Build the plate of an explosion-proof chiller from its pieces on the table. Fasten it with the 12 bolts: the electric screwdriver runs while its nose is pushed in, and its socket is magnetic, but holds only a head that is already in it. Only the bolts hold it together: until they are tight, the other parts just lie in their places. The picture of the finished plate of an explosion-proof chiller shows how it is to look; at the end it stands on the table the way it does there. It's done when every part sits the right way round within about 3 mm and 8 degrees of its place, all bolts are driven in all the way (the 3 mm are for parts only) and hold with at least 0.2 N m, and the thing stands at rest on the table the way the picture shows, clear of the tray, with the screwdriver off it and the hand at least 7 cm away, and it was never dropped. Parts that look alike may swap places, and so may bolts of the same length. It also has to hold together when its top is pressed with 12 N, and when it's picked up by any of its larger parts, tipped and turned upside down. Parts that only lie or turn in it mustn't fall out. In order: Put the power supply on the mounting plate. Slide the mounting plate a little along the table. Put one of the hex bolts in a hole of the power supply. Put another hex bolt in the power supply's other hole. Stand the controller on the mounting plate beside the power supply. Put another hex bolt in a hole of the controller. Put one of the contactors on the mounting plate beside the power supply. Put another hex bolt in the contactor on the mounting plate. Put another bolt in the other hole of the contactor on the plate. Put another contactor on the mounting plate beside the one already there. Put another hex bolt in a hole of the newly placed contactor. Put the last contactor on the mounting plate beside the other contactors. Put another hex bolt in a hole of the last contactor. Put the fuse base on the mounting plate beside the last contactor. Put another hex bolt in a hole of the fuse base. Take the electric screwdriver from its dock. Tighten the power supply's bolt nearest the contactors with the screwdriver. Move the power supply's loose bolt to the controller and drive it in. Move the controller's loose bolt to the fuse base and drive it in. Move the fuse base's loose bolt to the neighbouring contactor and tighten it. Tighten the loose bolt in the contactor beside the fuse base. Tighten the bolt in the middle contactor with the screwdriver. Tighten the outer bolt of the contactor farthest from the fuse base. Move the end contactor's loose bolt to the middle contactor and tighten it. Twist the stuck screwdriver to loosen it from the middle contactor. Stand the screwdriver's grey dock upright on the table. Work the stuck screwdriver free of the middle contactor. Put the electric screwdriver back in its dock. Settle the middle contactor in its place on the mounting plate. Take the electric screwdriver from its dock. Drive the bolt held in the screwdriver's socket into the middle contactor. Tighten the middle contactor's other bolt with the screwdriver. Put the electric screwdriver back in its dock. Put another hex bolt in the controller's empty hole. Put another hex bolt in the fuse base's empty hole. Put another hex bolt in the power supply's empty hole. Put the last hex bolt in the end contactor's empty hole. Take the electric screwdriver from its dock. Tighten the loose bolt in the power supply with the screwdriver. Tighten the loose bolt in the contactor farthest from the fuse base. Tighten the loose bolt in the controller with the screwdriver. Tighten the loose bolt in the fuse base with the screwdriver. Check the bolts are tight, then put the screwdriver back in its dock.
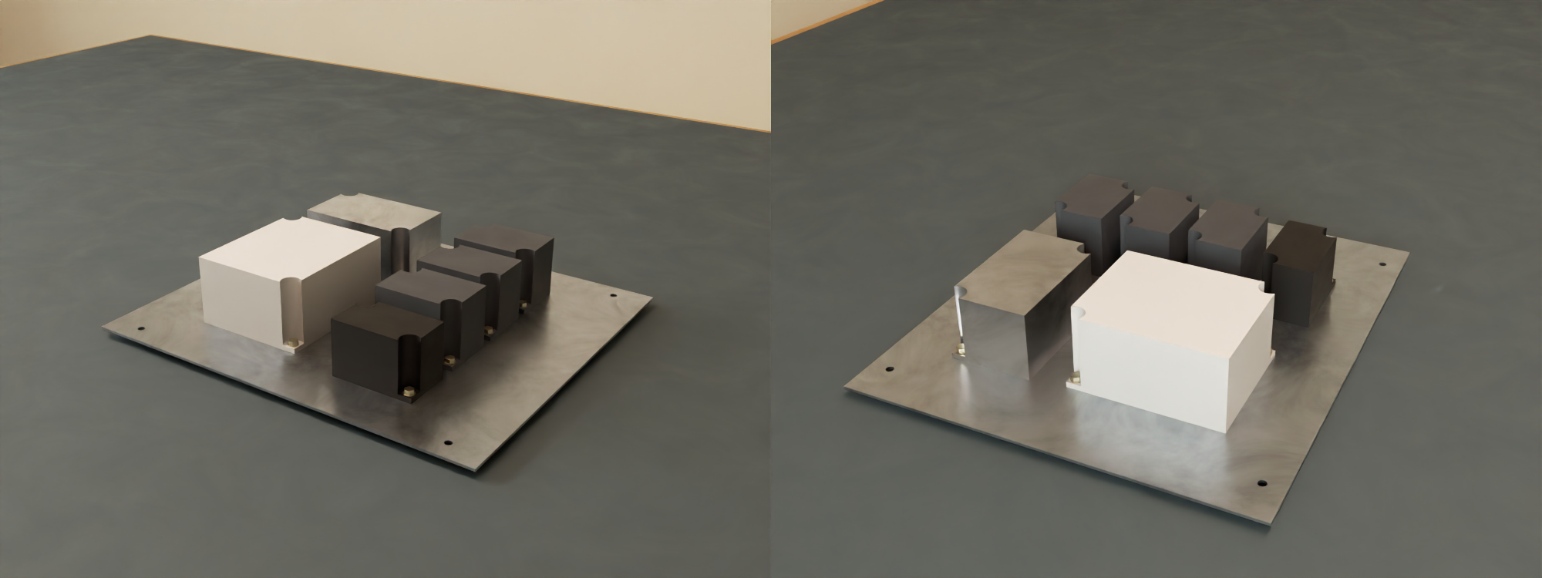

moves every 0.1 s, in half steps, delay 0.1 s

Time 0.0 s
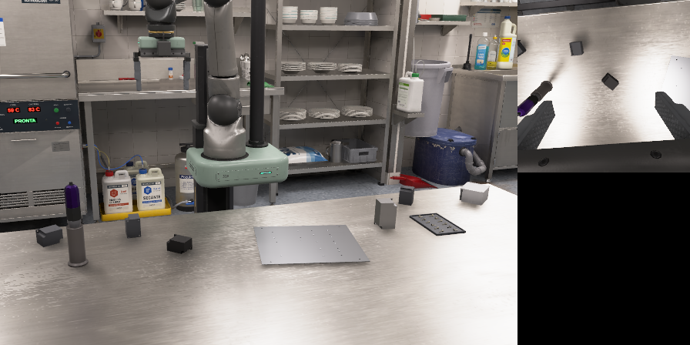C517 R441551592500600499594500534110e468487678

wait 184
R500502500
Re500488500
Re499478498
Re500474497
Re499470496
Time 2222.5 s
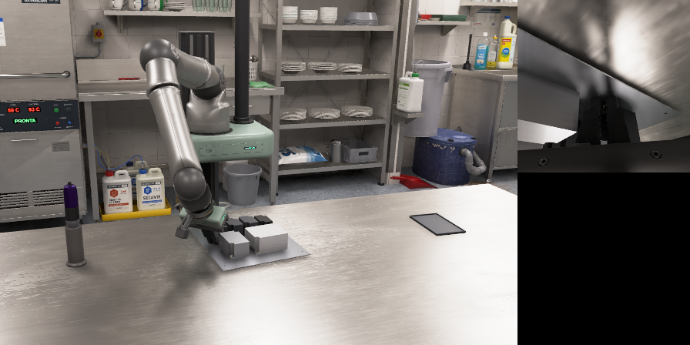C517 R471648575520583552406501535006e436532600

hold
hold
hold
hold
hold
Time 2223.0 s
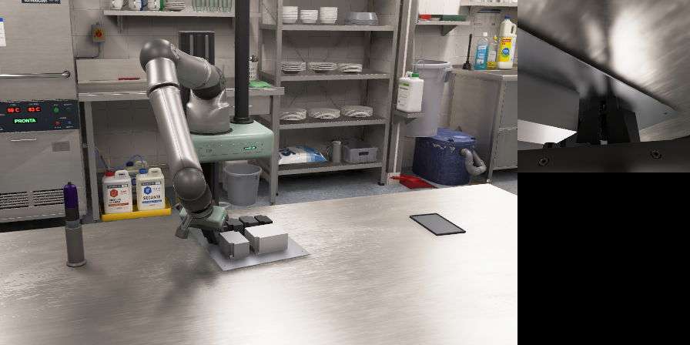C517 R471648575520583552406501535006e436532600

hold
hold
hold
hold
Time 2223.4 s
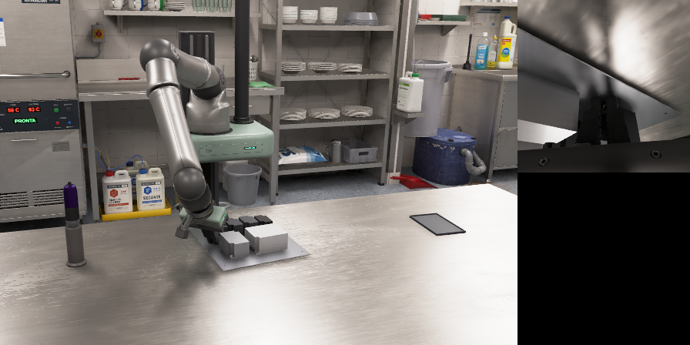C517 R471648575520583552406501535006e436532600

hold
R500502500500500500514
R500502500500500500503
R498500501
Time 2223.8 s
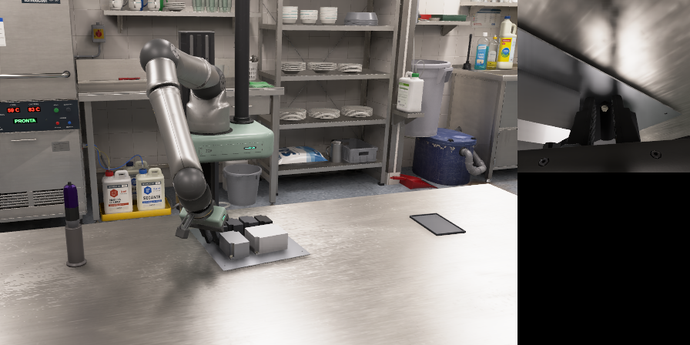C517 R471648575520583552406501535019e436532600

R500498497
R499494493
R497486490
R497478487
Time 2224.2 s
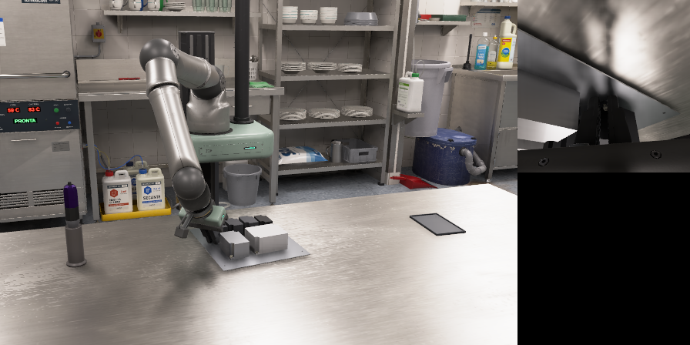C517 R470647574520583552406501535008e436532600

R496462485
R491446484500502500500
R483436483498510501500e497454518
R473434481495520504500
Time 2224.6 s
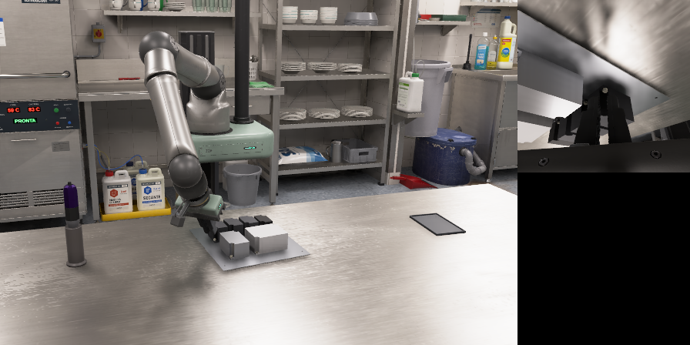C517 R469637571521584551407501536008e435528601

R461442475493534504500
R447452474491548505540
R434462475489558509540
R428468474489564512540
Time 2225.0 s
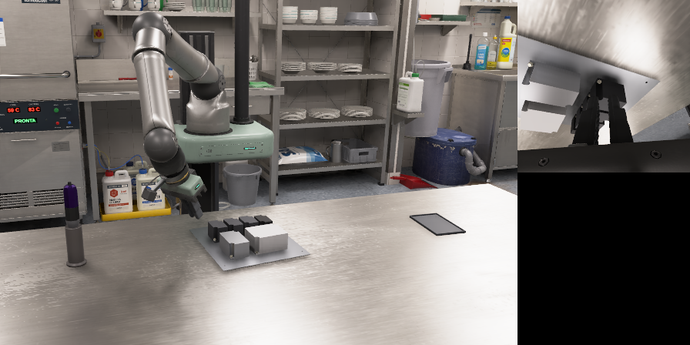C517 R459625566531587538422501562026e430516608

R426468474492566512535
R423464474492566512500
R423464474493564514500
R418464475496564517500
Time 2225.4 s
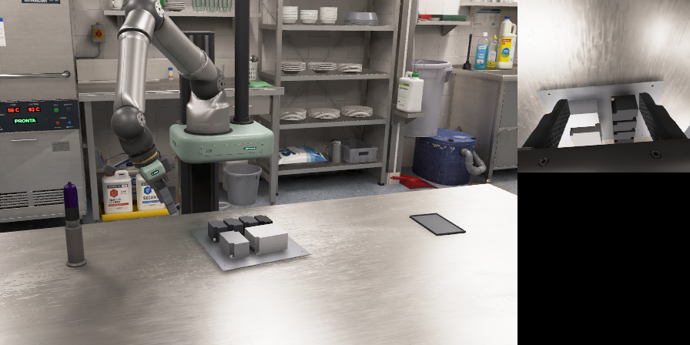C517 R443617560535593514462500593076e424505618

R418464477499564517500
R419464479499564517500
R418464477500564516500
R421462478503564516500
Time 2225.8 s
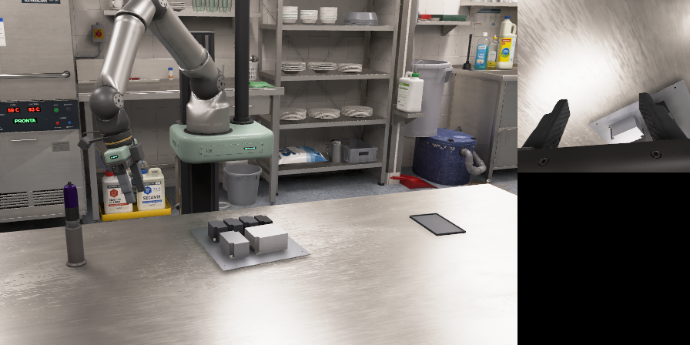C517 R426609555526597497512500599076e425497624

R419464479506566516500
R422462479507566515500
R421462481510564512500
R422460482510562512500
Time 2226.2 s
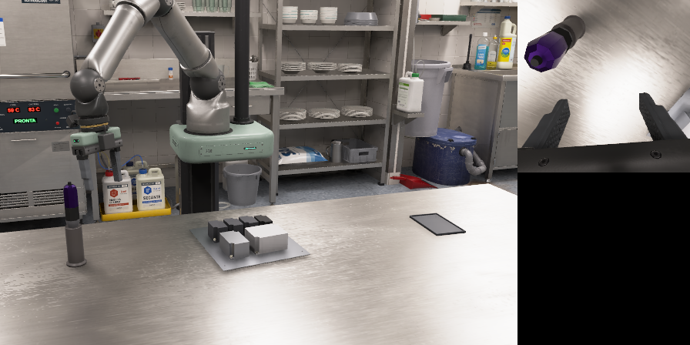C517 R409601550512599492559500581076e429494624

R429464484512558511500
R440468488509552508500
R457482492507536505500
R473490496505522503500
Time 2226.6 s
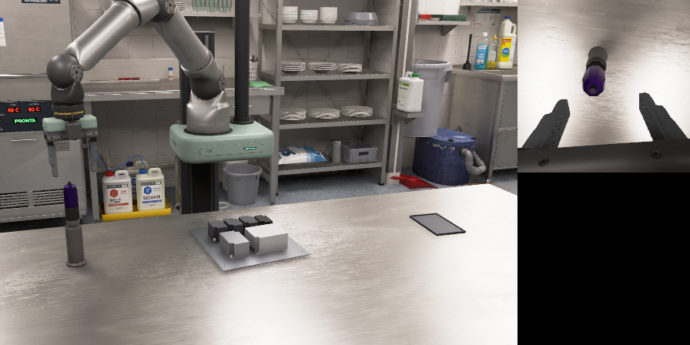C517 R394593546502600497588499548076e431499619

R487496498
R497498500501502502500
hold
hold
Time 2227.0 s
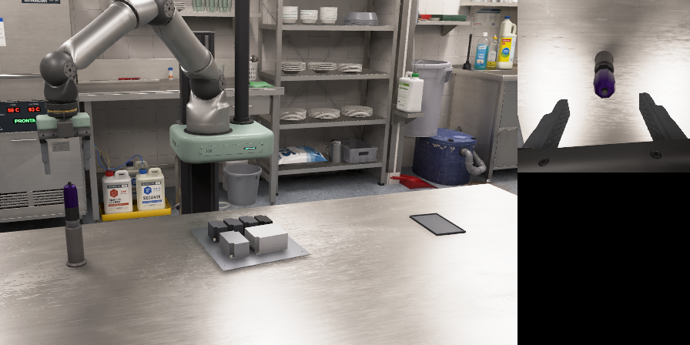C517 R392593545501600499590500543076e431500619

hold
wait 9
R500502500500500500470
R500510500
R498520501
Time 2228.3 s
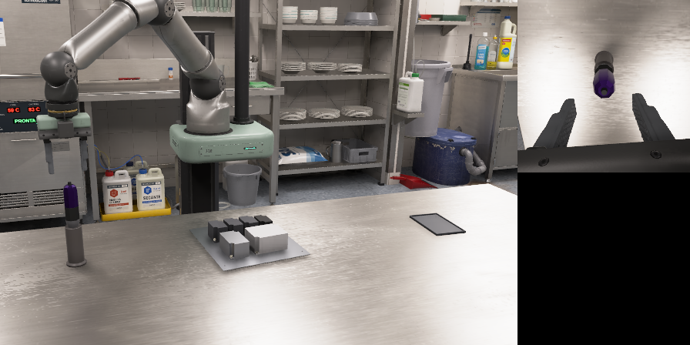C517 R392593545501600499590500544047e431500619

R498534501
R500544500
R500552500
R501554502
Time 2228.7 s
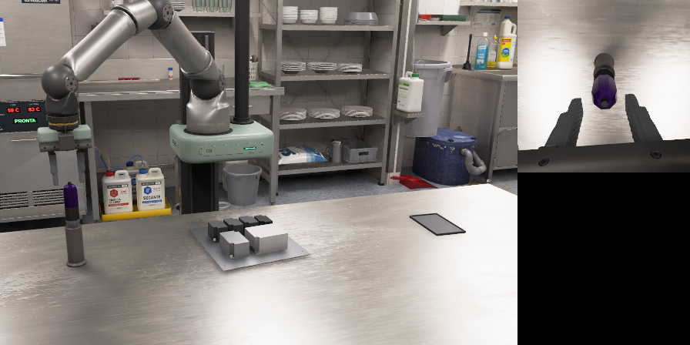C517 R392601546501600499590499544046e430503617

R501554502
R501552502
R500546500
R500540500
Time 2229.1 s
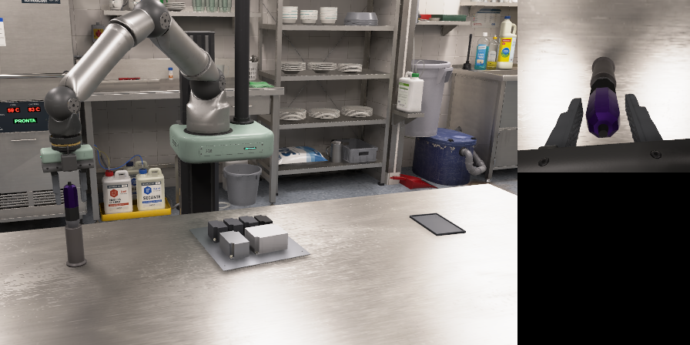C517 R392613546501600499590499544046e429508614

R500528500
R500518500
R502508499
hold
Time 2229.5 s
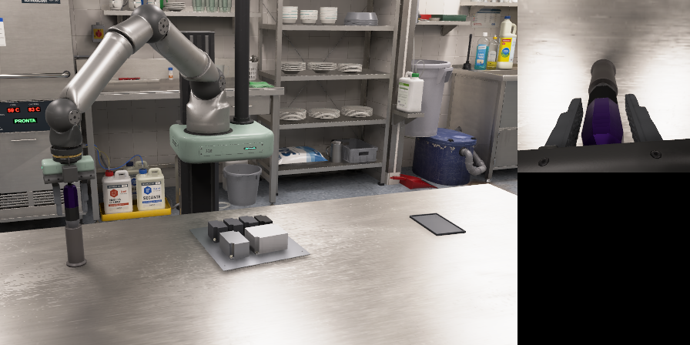C517 R392619546501600499590499544046e428511612

R500500500
R498500501500498500460
R500500500500500500460
R500500500500500500460
hold
